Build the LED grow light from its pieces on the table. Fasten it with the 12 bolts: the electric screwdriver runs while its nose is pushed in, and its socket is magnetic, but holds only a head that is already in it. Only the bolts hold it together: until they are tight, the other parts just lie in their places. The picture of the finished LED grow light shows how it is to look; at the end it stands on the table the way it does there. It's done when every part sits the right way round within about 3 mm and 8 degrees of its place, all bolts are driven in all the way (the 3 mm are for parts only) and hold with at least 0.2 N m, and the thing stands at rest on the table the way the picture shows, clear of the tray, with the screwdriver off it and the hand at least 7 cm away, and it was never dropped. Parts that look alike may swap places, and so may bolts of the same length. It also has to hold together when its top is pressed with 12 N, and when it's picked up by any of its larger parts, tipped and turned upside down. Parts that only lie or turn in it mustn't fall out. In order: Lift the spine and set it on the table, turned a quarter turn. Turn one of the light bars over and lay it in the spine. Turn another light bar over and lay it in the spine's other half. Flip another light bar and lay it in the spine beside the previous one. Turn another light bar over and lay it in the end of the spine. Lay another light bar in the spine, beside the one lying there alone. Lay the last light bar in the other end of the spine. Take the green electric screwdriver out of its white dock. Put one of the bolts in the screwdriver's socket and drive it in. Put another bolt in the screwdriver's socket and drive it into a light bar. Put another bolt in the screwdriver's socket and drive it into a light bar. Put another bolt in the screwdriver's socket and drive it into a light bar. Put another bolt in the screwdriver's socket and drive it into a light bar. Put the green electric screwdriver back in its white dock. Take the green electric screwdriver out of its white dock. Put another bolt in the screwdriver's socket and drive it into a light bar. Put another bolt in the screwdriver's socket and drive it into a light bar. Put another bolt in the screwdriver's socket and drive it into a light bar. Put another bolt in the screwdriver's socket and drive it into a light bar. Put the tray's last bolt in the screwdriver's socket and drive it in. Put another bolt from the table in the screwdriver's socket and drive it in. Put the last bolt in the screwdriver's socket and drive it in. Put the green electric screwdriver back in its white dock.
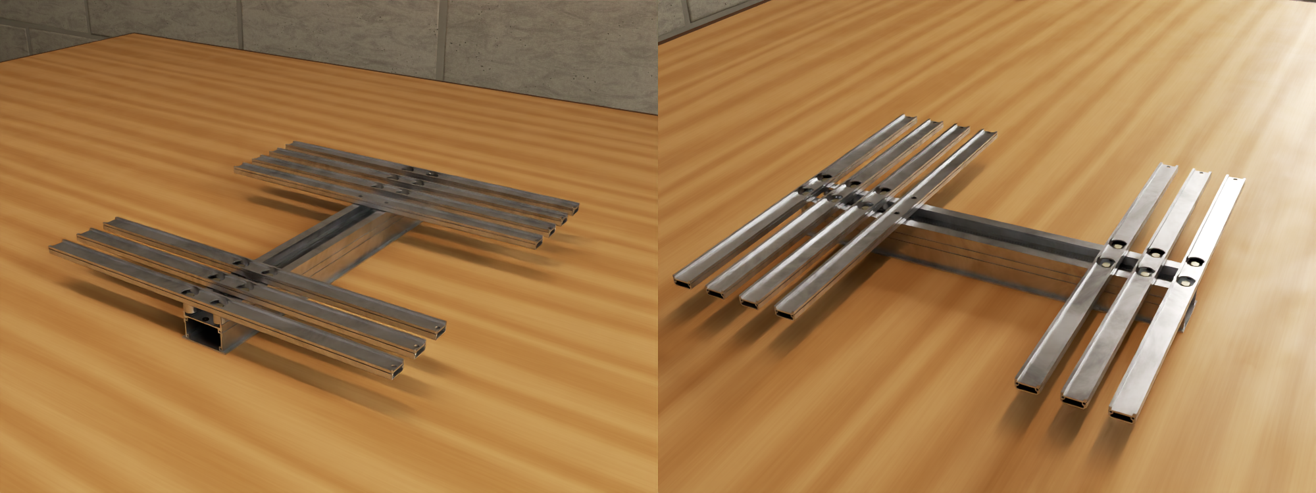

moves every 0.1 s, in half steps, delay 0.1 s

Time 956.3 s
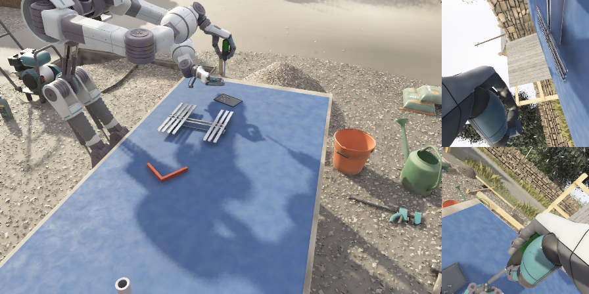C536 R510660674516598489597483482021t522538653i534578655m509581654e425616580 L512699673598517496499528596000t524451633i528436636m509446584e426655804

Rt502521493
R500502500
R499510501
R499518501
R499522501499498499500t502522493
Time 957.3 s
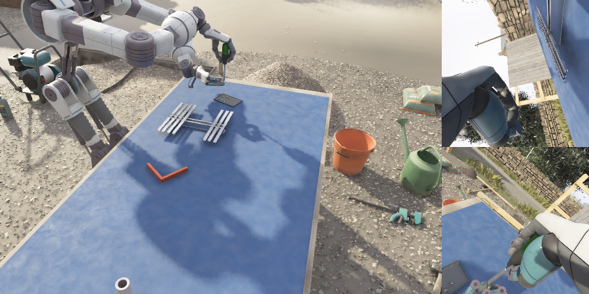C536 R510665674516598489597482483021t522538653i534578655m508581654e425620580 L512699673598517496499528596000t524451633i528436636m509446584e426655804

hold
hold
hold
hold
Rt502522493
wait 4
R499500499t502521493
hold
hold
R500500500
hold
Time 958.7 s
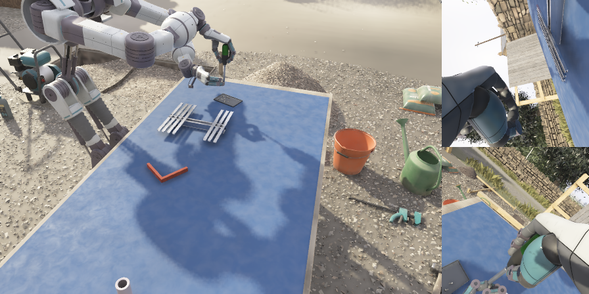C536 R510666674516598489597482483021t522538653i534578655m508581654e424620580 L512699673598517496499528596000t524451633i528436636m509446584e426655804

R500500500
hold
R500500500
hold
R500500500
R501498499
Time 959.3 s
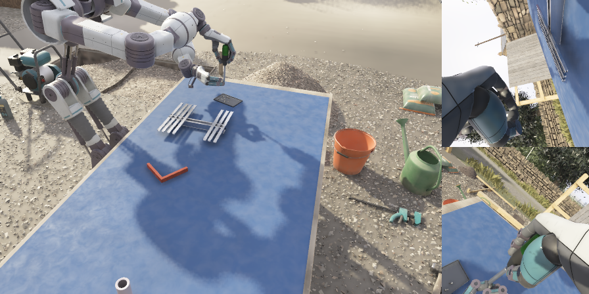C536 R510666674516598489597482483021t522538653i534578655m508581654e424620580 L512699673598517496499528596000t524451633i528436636m509446584e426655804

Rt501522493
R500500500
R500500500
hold
R500498500t502521493
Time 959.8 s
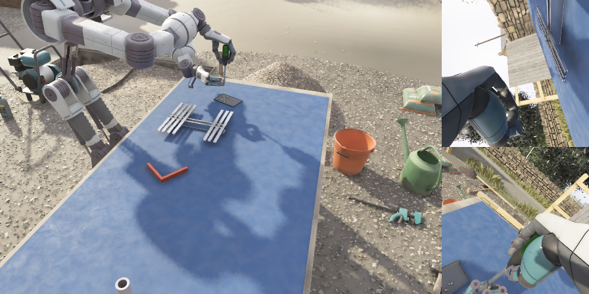C536 R511667674516598489597482483021t521538653i534578655m508581654e424620580 L512699673598517496499528596000t524451633i528436636m509446584e426656804

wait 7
Rt502522493
hold
hold
R497500500
R497500500500490500500
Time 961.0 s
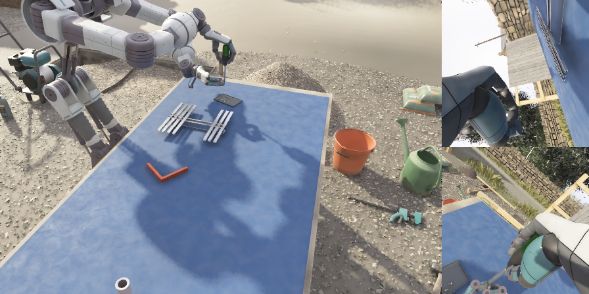C536 R511666674516598489597482483021t521538653i534578655m508581654e424620580 L512699673598517496499528596000t524451633i528436636m509446584e426655804

R497500500500478500500t502521493
R499498499500470500500
R498498496500468500500
R498500496500466500500
R499500499503466500500t502522493e481496462
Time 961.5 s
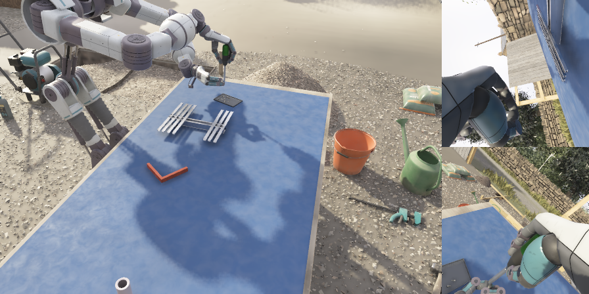C536 R510666674519598492598482507021t522538653i534578655m508581654e421621573 L512699673598517496499528596000t524451633i528436636m509446584e426655804

R499500499503466500500
R499500499501468501500
R498500496501468501500
R499500496501468501500
R500500497501466499500e484492473 Lt500495497i501503499
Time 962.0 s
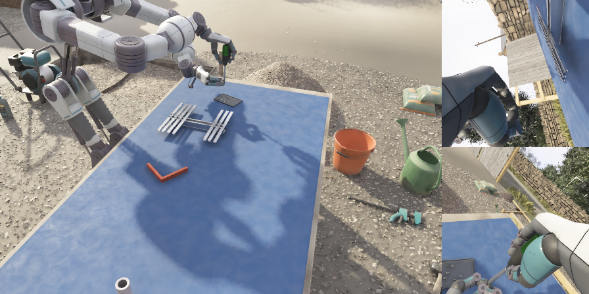C536 R510667674520598498592482534021t521538653i534578655m508581654e417620565 L512699673598517496499528596000t524451633i528436636m509446584e426656804

R500500497501466499500 Lt500494496i501504498m500500499
R500500497501466501500 Lm500499498
R500500497501468501500 Lm500499497
R500500497501468501500 Lt500495497i500503499m500500499
R500500497501468501500 Lm500500501
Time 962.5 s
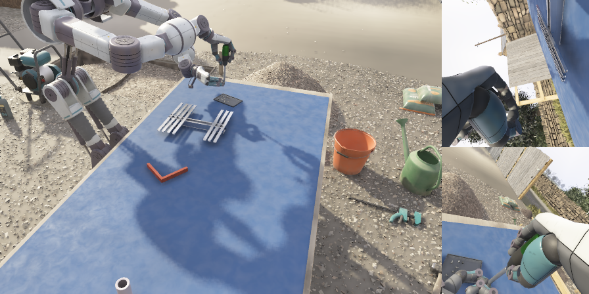C536 R510667674520598503580482557021t521538653i534578655m508581654e414617561 L512699673598517496499528596000t524451633i528436636m509445581e426656804

R500500497501466501500e496486493
R500500497500466500500 Lm500500502
R500498497500468500500
R500502497501468501500
R501500499501468501500
